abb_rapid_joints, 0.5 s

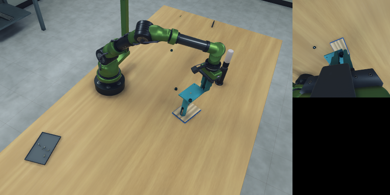R joints 12 41 39 71 -52 91 -61, 501 93 926, 0 0 -100, 86 -50 0, 16. Camera 613 -773 1724, -30 61 -74, 87 48 4
MoveAbsJ [12.4,41.3,39.5,71.2,-52.3,90.9,-60.8], vmax, fine, tool0;
g_MoveTo 16.1;

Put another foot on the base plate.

MoveAbsJ [12.4,41.8,39.4,71.6,-52.1,89.8,-60.1], vmax, fine, tool0;
g_MoveTo 13.7;
